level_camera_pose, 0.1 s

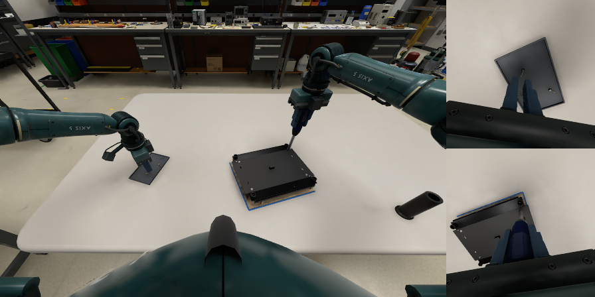R 270 332 461, 0 100 0, 99 0 17, 29. L -294 489 386, 0 100 0, -58 0 81, 10. Base. Head 0 45. Camera 1288, 0 71 71, 100 0 0
R568583365500600500599500517029 L426622346500600500442500581010 B500500500 E500500

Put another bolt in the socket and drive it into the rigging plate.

R568585365500600500599500517000 L426622347500600500442500581010 E501500
